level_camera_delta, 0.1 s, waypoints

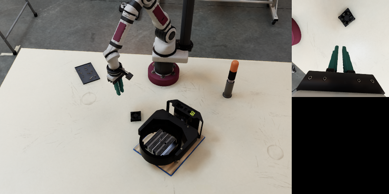R -128 1156 1110, 9 99 7, -64 11 -76, 12. Camera 1267, 0 73 68, 100 0 0

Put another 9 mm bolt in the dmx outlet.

R476506522500491500500
